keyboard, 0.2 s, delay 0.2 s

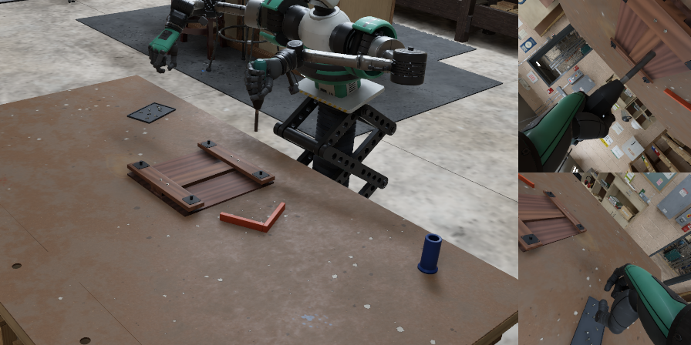R -261 782 2148, 0 100 0, -56 0 -83, 8, tips 17 31 107, 18 64 108, 6 43 74, -10 40 66, -21 39 60. L 32 692 1774, -5 10 -99, 97 -21 -7, 0, tips 36 -64 102, 20 -36 73, 5 -36 73, -9 -31 71, -22 -29 69. Base. Camera 1714, 2 47 88, 100 -5 0

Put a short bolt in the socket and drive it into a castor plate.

R> x1 B 1 -9 0.0
